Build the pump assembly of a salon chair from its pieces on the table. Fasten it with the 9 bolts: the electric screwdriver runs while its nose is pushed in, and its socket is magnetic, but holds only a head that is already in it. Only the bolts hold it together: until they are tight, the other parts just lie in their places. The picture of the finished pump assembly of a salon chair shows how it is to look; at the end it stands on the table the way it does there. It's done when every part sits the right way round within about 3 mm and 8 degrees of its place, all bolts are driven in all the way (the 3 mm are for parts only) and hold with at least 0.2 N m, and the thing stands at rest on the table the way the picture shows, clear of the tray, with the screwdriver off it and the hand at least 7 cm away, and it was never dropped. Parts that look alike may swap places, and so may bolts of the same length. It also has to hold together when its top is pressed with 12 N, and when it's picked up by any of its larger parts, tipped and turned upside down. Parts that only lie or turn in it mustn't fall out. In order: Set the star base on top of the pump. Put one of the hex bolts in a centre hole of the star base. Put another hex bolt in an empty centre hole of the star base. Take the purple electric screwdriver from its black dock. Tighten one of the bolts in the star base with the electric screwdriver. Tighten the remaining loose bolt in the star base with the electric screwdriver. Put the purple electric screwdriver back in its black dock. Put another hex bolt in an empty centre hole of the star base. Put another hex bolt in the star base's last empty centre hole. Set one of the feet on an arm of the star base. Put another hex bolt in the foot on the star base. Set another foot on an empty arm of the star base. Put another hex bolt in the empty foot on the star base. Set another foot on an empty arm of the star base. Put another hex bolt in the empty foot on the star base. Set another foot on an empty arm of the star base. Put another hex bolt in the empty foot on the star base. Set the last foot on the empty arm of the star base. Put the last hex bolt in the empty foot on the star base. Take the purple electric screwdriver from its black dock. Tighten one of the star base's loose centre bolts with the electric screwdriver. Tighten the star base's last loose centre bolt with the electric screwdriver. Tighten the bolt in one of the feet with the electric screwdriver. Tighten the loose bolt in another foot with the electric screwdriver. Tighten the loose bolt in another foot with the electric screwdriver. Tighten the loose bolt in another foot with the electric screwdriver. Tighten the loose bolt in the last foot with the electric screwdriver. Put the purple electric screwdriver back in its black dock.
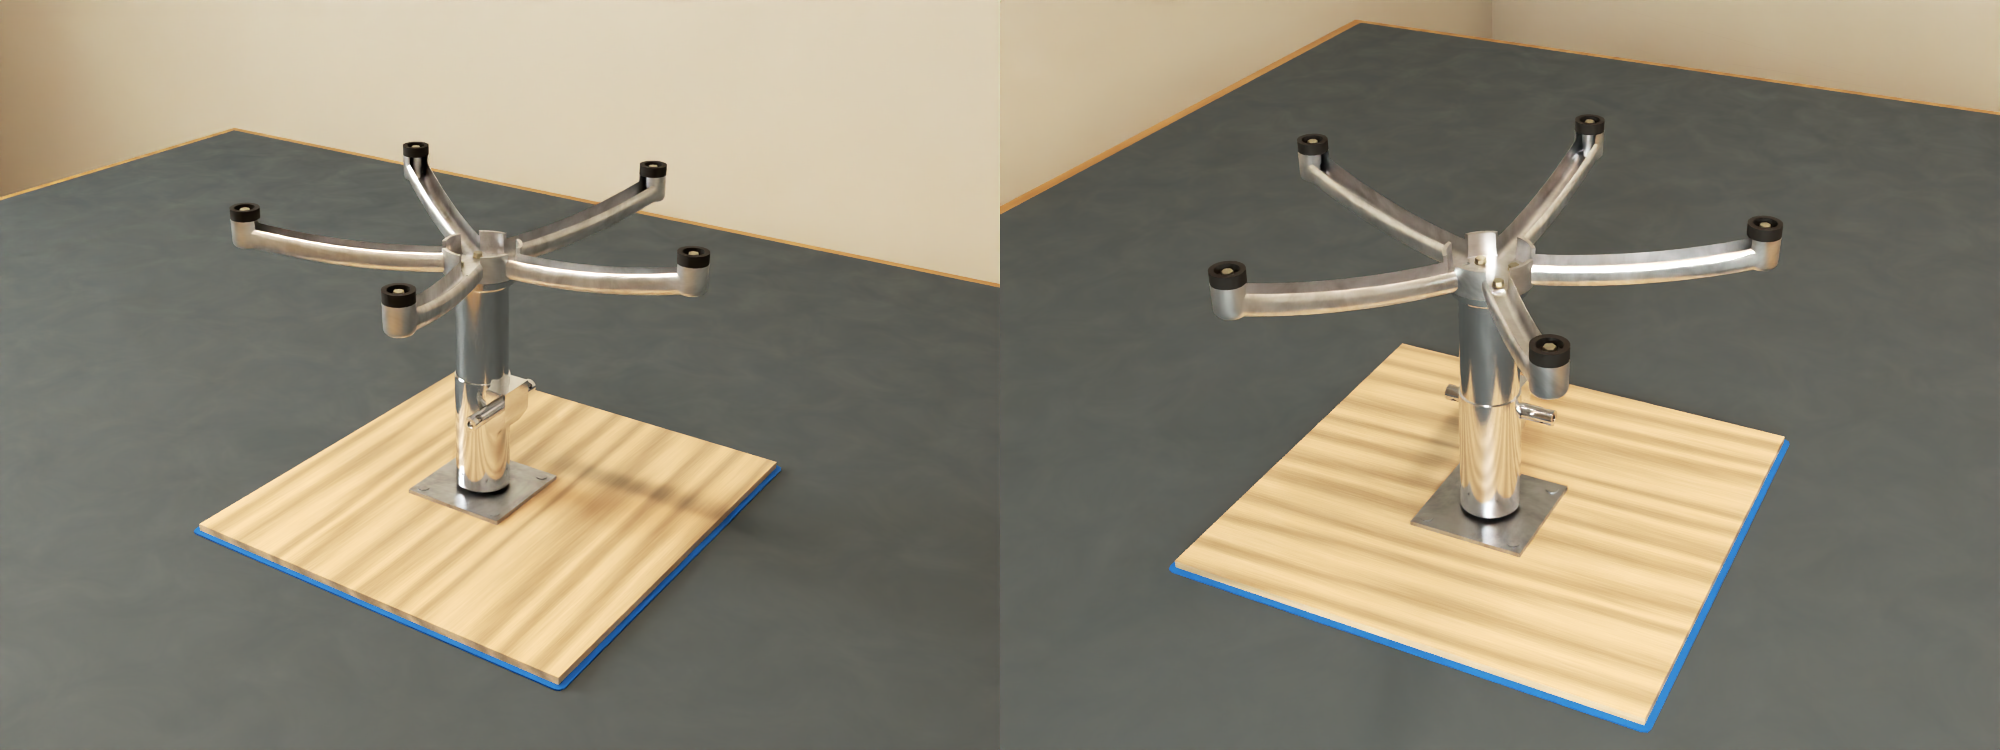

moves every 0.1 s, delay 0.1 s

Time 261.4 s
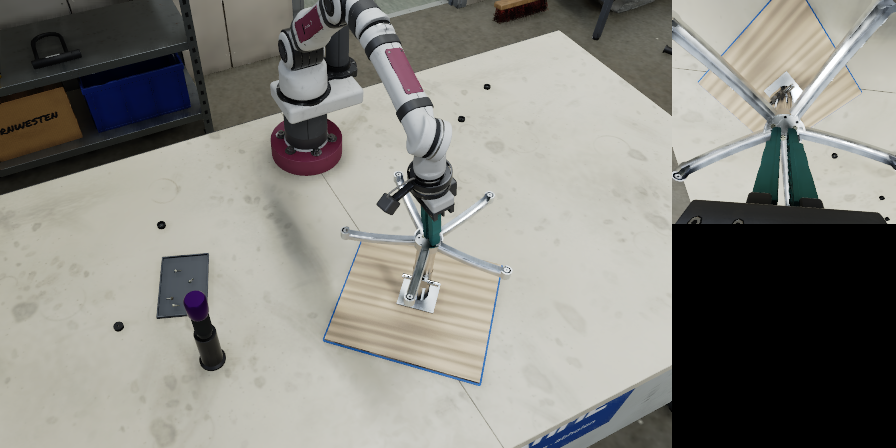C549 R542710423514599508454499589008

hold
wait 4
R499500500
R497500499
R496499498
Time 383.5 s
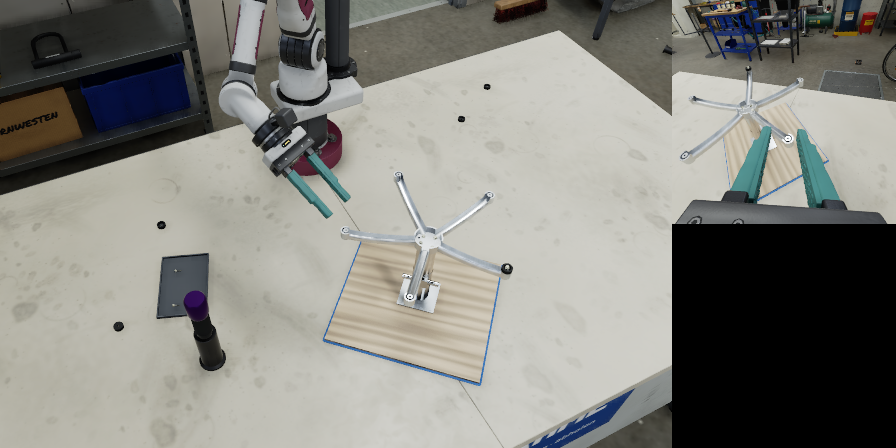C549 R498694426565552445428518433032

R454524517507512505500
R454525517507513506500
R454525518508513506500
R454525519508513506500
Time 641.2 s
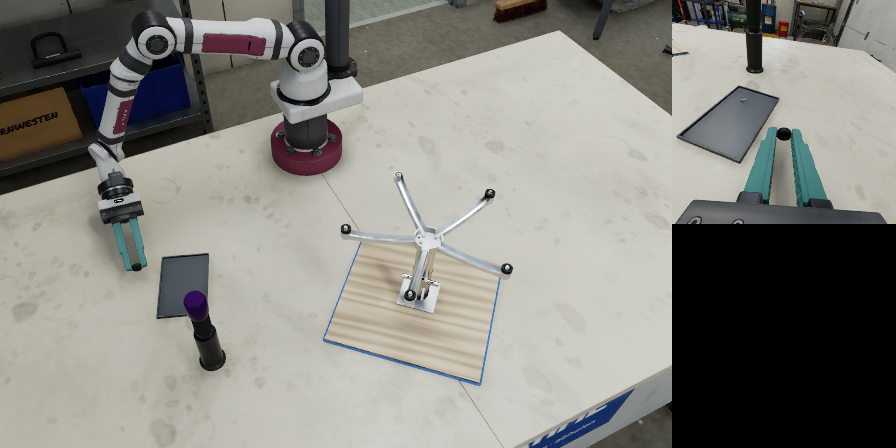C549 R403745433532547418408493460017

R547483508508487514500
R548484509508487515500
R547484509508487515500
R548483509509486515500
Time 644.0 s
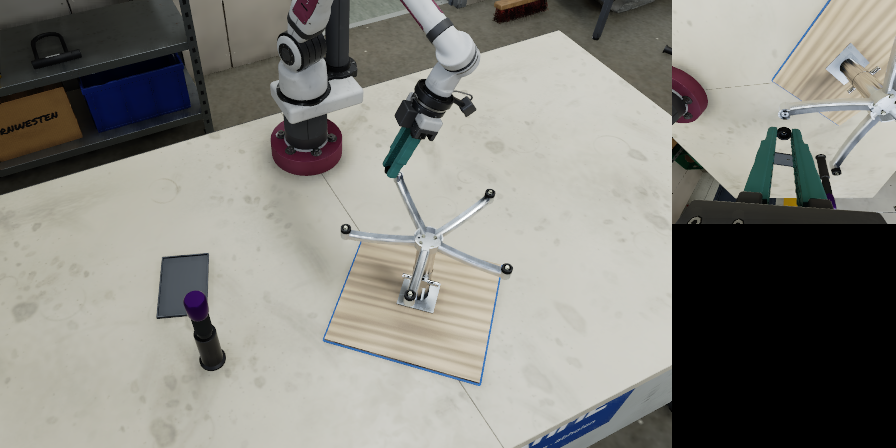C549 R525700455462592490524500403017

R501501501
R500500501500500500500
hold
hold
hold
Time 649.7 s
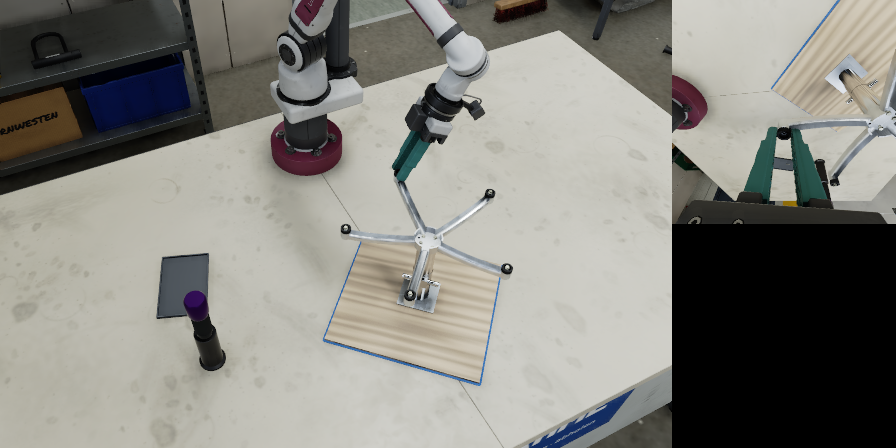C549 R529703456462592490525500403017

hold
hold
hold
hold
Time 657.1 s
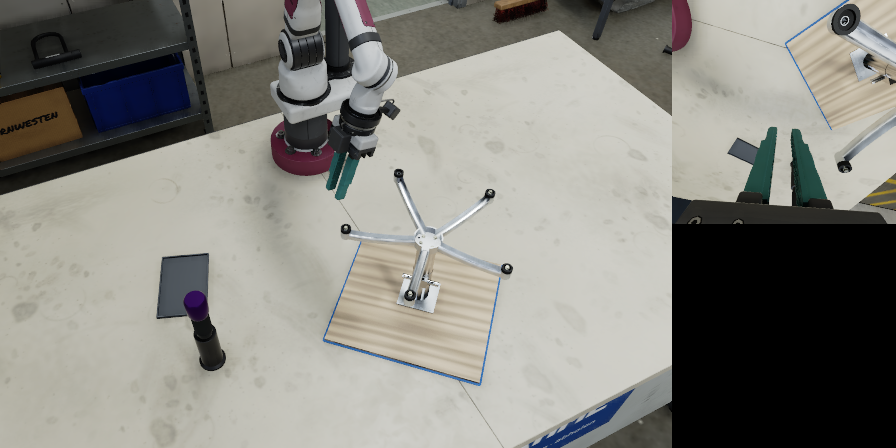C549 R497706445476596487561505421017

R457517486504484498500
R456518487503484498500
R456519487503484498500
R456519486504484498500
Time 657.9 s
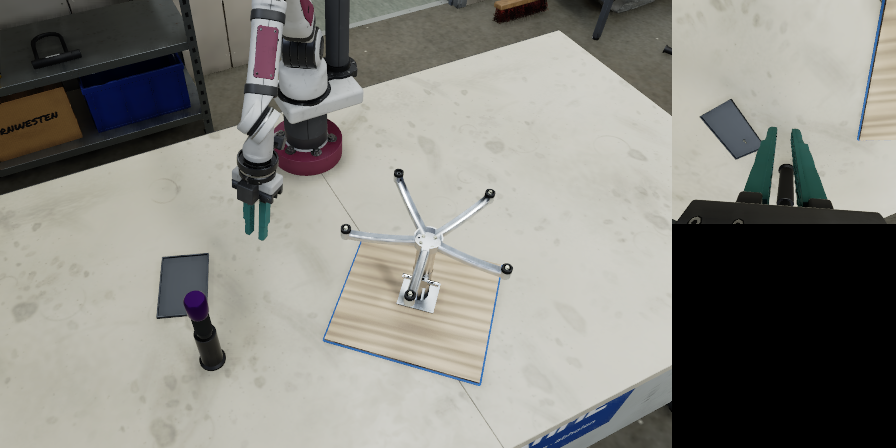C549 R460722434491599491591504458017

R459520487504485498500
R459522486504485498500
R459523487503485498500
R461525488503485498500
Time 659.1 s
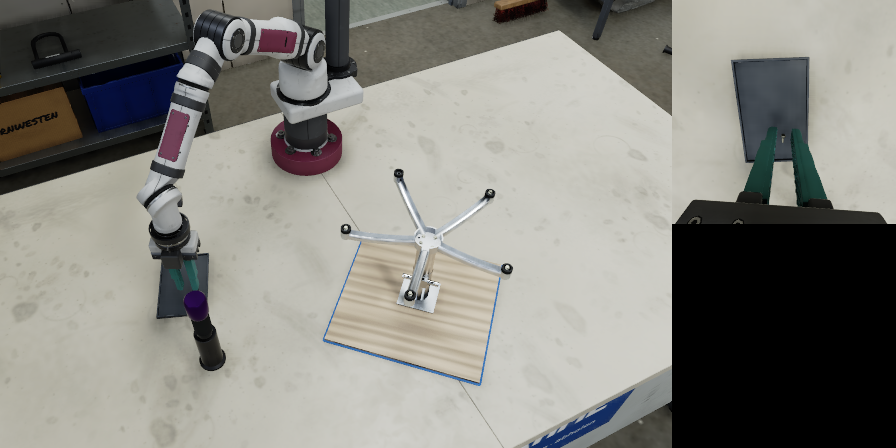C549 R428748423501600500600499499017

hold
R500501500
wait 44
R500500500500500500493
R501501499
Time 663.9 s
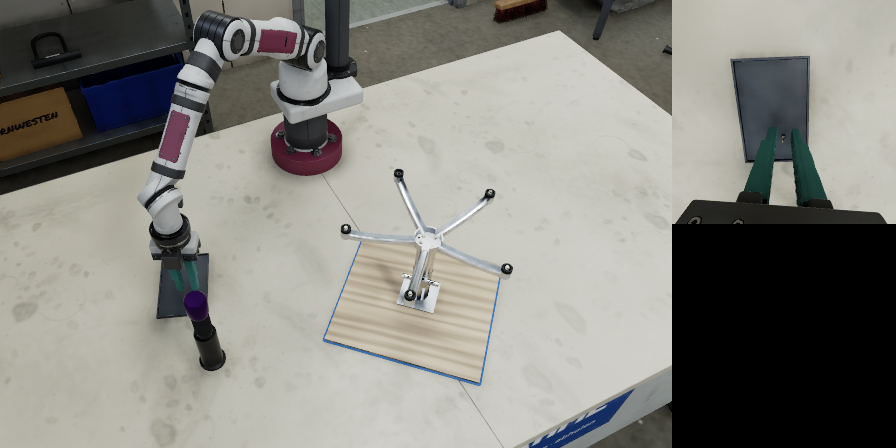C549 R428748423501600499600499499017

R501503499
R500505500
R500506500
R500506500
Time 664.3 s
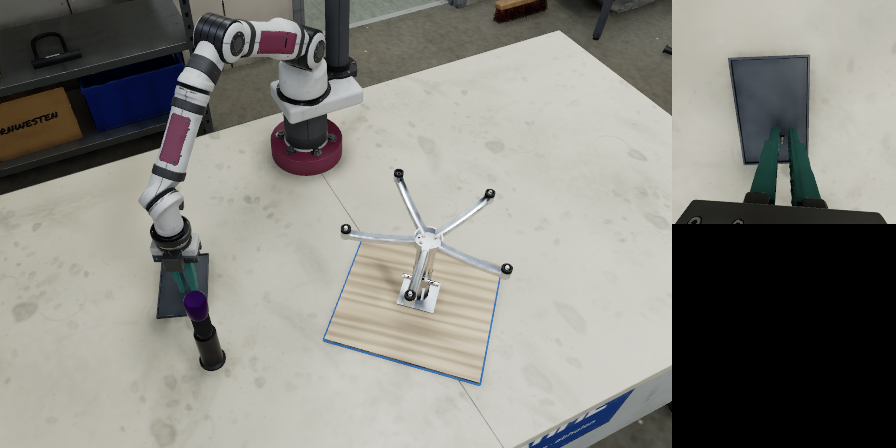C549 R428750423501600500600499499010

R500505499
R500503499
R500502500
hold
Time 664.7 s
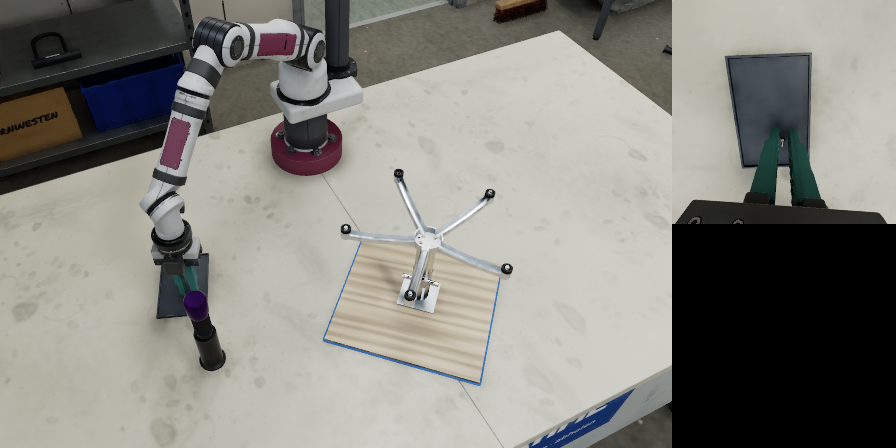C549 R428752423501600499600499499010

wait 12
R500500500500500500489
hold
hold
hold
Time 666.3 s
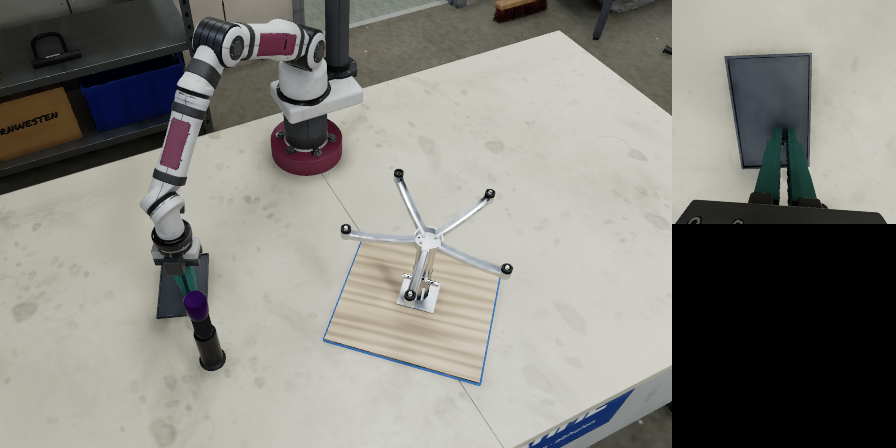C549 R428752423501600499600499499005

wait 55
R499499500
R499497500
R501493500
R505489501501502498500
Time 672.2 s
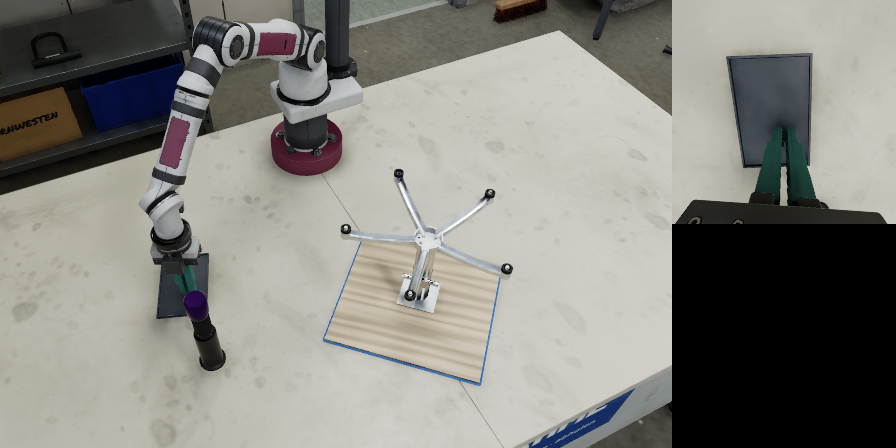C549 R428751423501600499600499499005

R511485503504504496500
R520481505507507494500
R529479508509510492500
R538477510511512489500
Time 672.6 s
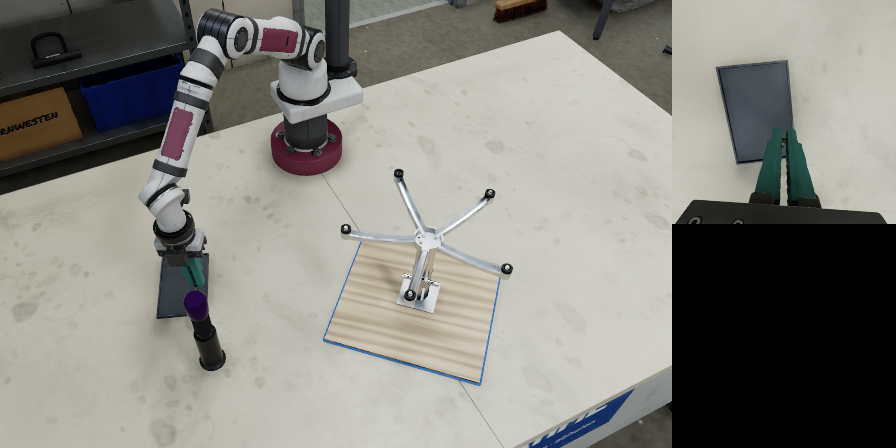C549 R434744424507600505599494491005

R544477512513514486500
R547478512514516485500
R548478512514516485500
R549477512515516485500
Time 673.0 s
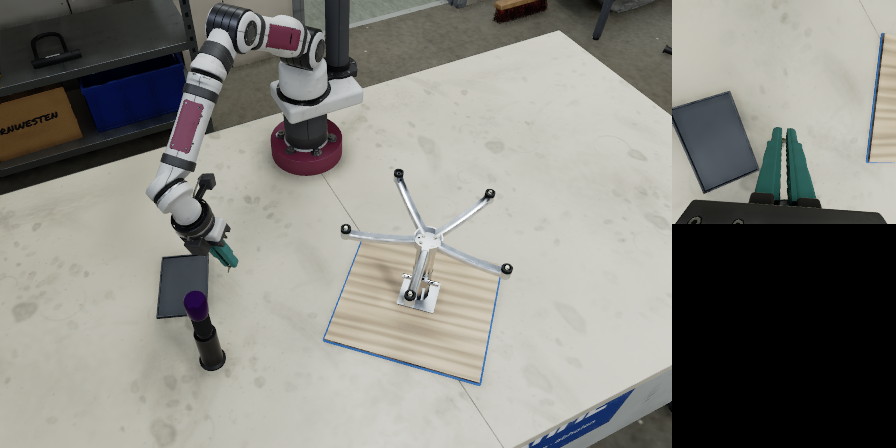C549 R452734429527594519593480468005

R549475512515516485500
R549474511514516485500
R549475510514515486500
R547475510514515486500
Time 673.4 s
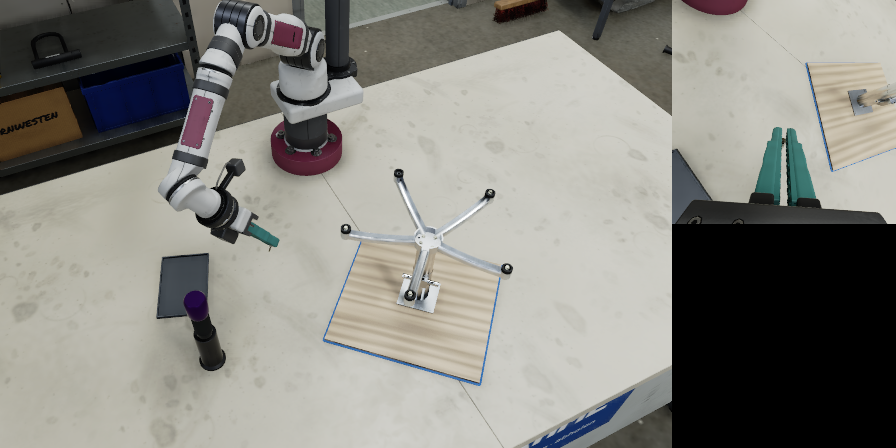C549 R473724434550582528577472443005

R547475510514516485500
R547475510514516485500
R547475510514516485500
R547474509514516485500
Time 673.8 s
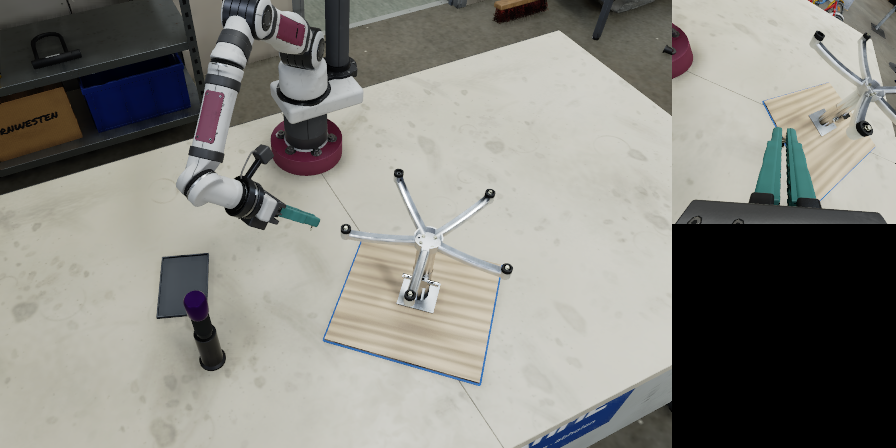C549 R492714438571564528556472422005

R546473509514516485500
R546473509514516485500
R545473508514516486500
R543473508514515486500
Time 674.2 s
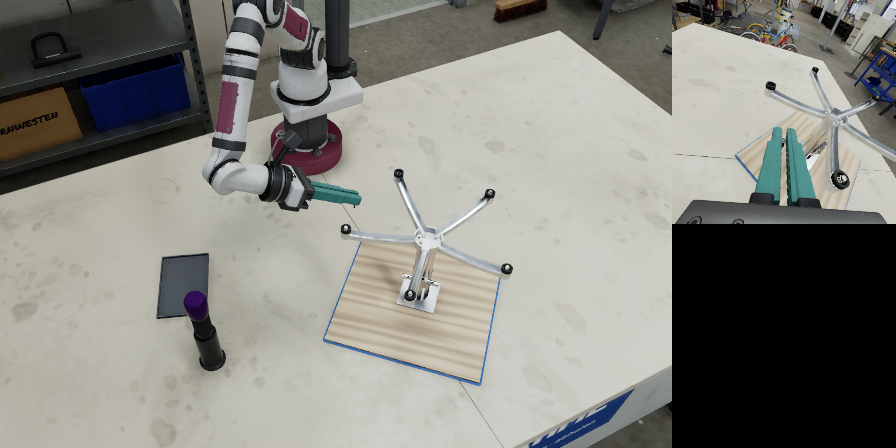C549 R512703442588543520531480407005

R539476509513514487500
R532482510511512489500
R523491510508509492500
R514499509505506495500
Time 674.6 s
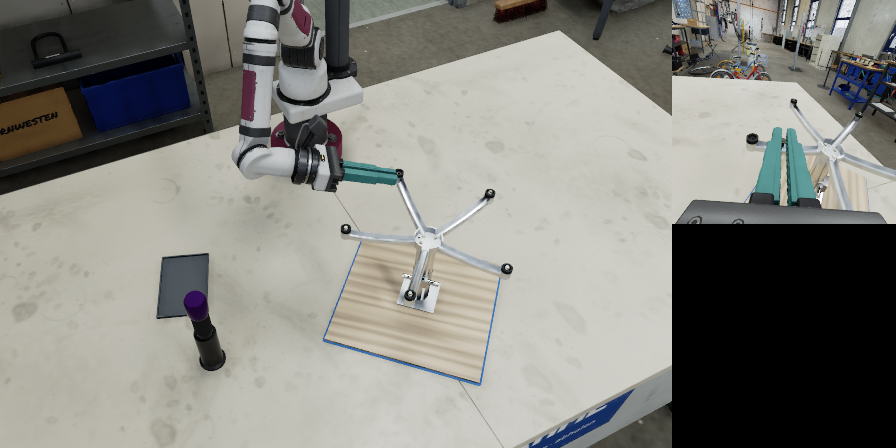C549 R527694445596525508510493401005

R507504507503503497500
R503505505
R501504503
R500502502
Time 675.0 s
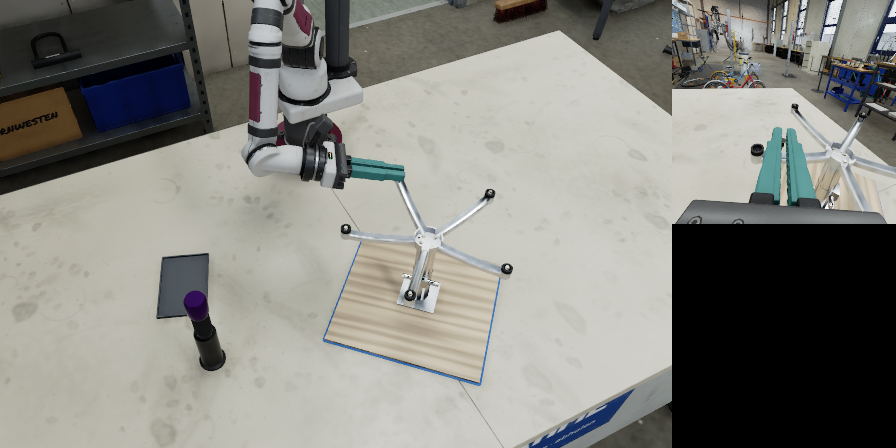C549 R530695448598521505506497400005

R500501501
hold
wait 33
R500501501
R500501503
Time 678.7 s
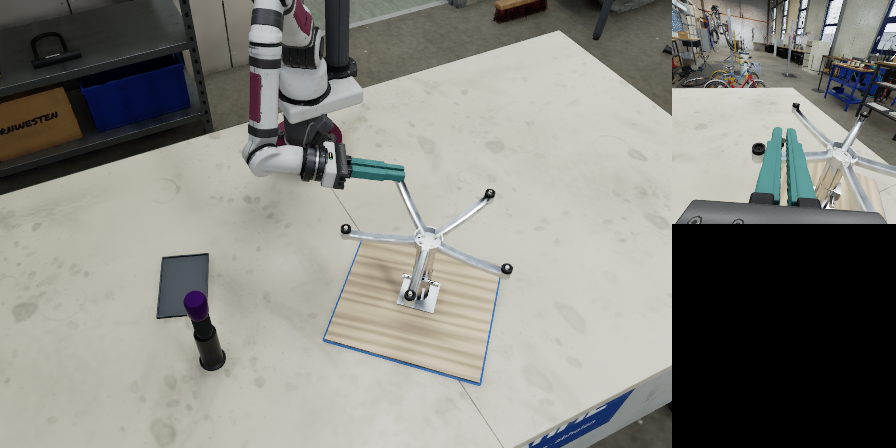C549 R530696449597522506506497400005

R499500507
R498500511
R498501512
R498502513
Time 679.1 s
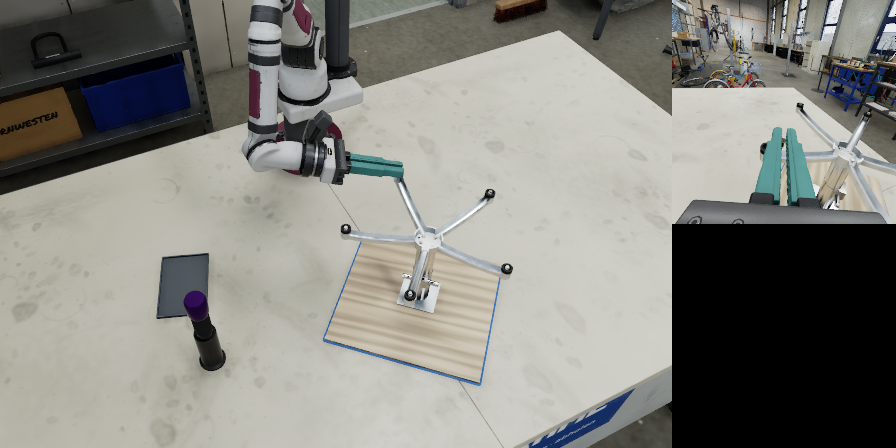C549 R529696452597522505506497400005

R499502511
R499502508
R500503505
R501504502
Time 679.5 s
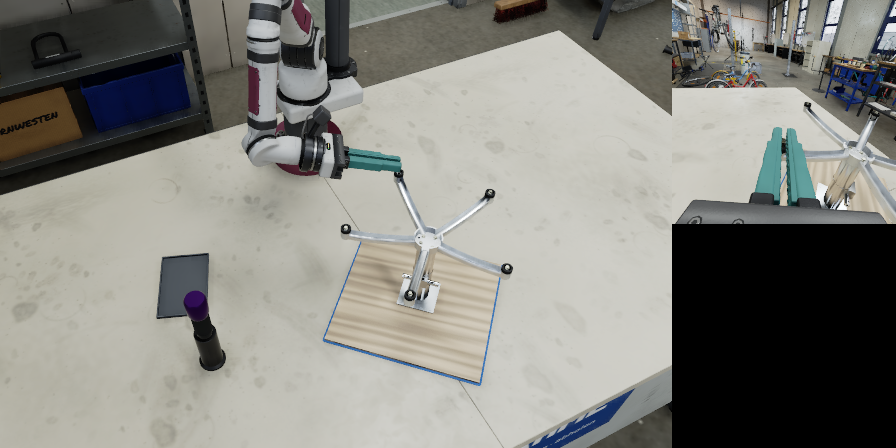C549 R529697456597522505506497400005

hold
R502502500
R502502500
R502502501
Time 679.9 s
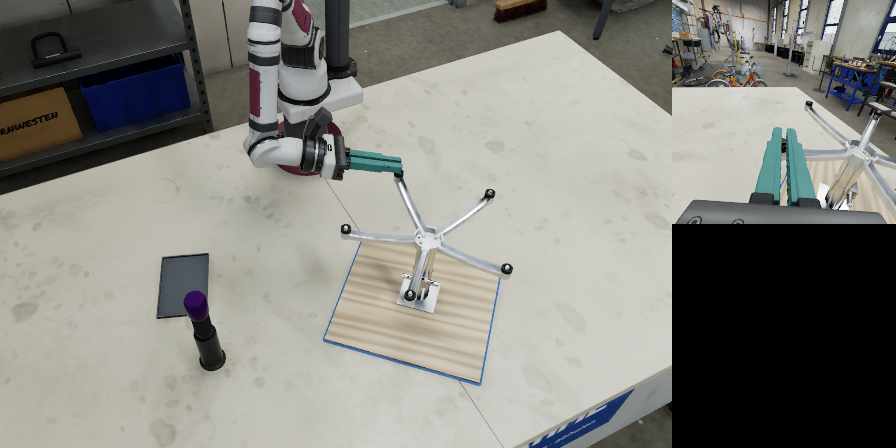C549 R530698456597522506506497400005

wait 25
R500500500
hold
hold
R499500501
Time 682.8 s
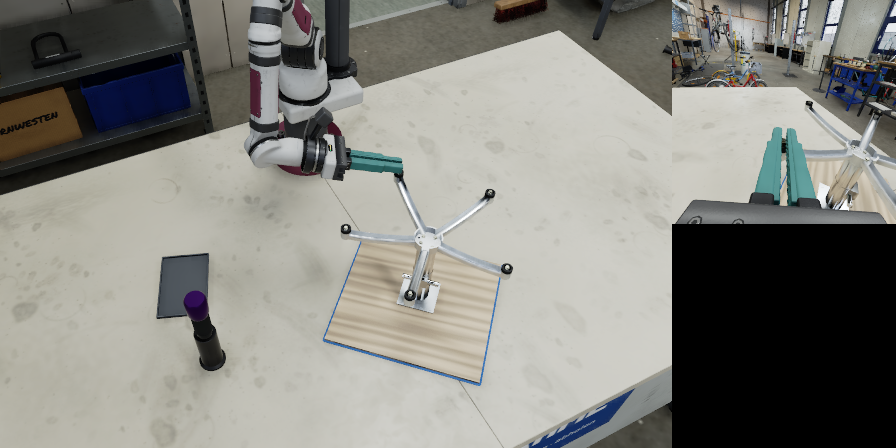C549 R530698456597522506506497400005

hold
R499501500
hold
hold
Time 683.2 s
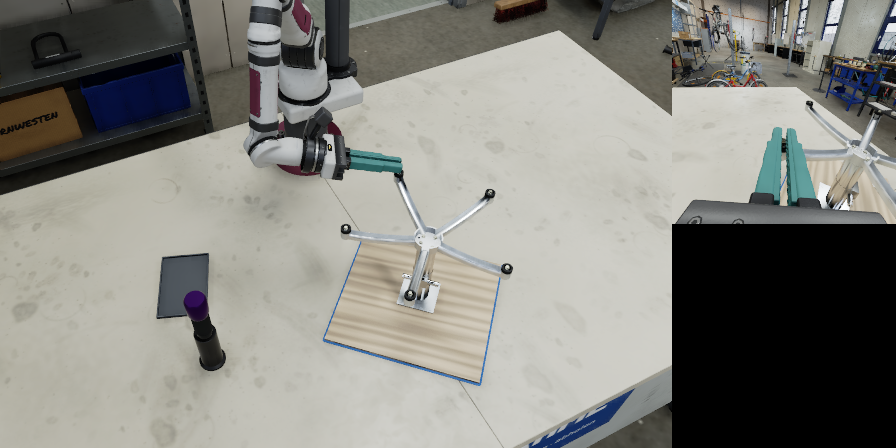C549 R529698457598521506506497400005

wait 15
R499501499
R500501498
hold
R501501499
hold
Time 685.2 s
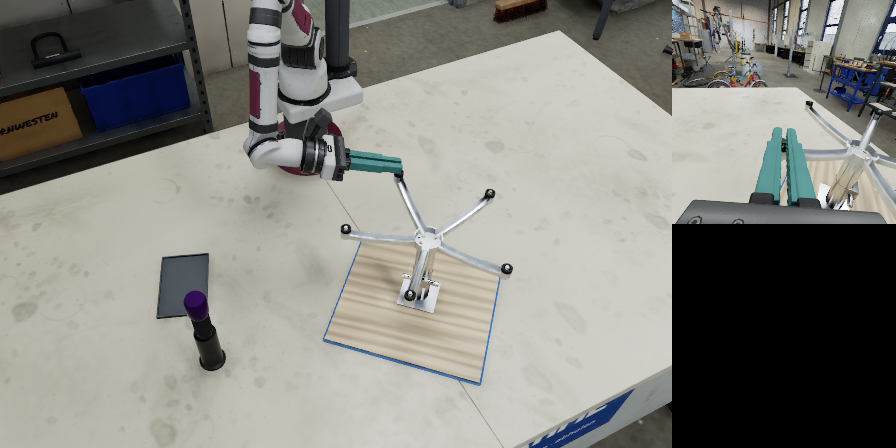C549 R529698456598521506507497400005

R501501500
hold
R501501501
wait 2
R500501501
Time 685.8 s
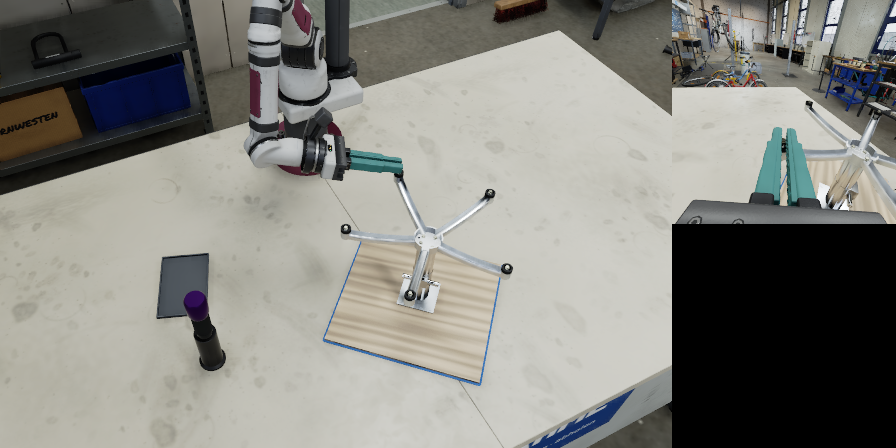C549 R530698456598522505506497400005

R499501501
hold
hold
R500501500
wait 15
R498501500
hold
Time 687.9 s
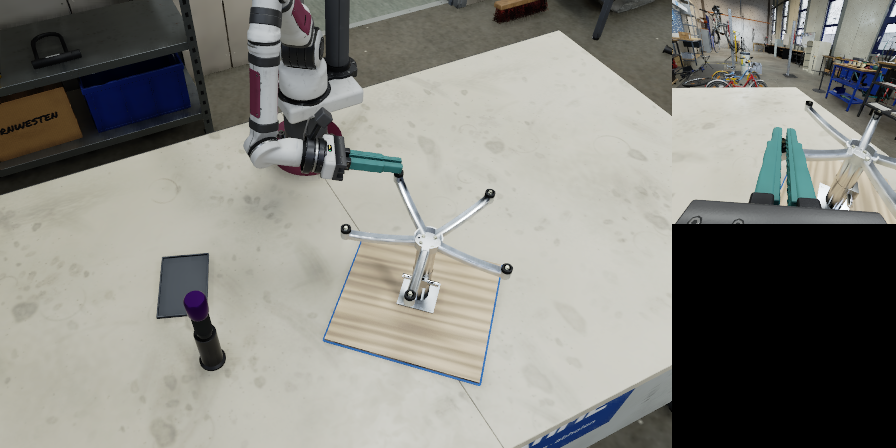C549 R529698456598521505506497400005

hold
R499501499
R499501498
R500501498
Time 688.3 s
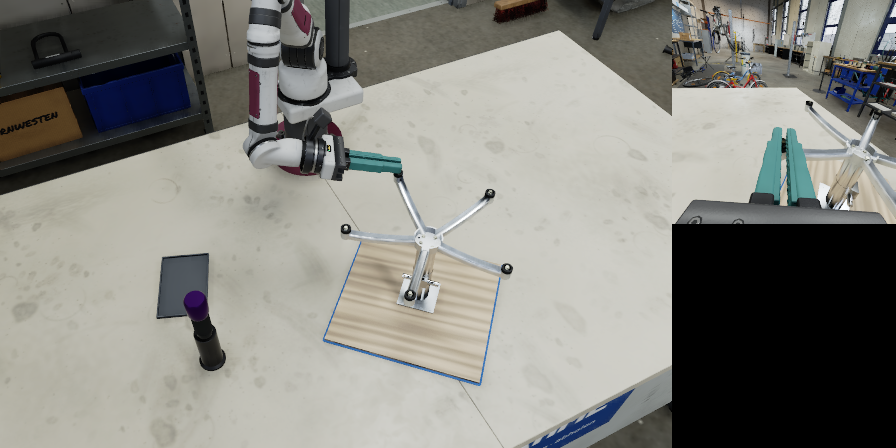C549 R529698456598521506507497400005

R501501498
hold
R502501499
R502501500
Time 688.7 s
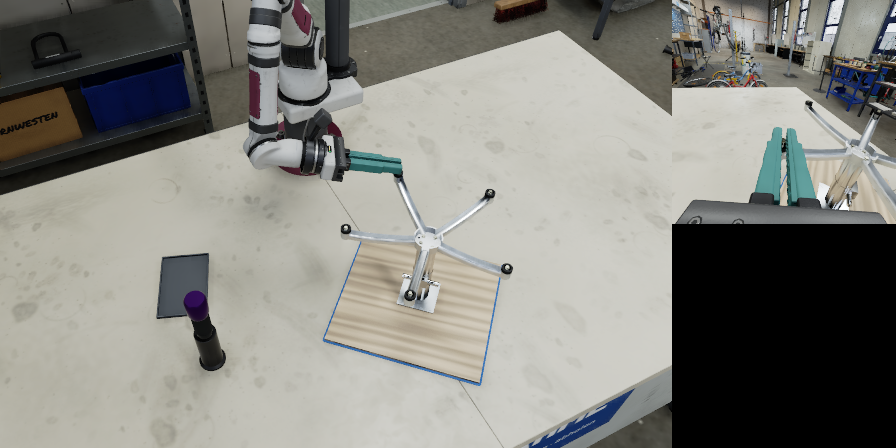C549 R529698456597521506507497400005

R502501501
R502501502
R501501502
R500501503
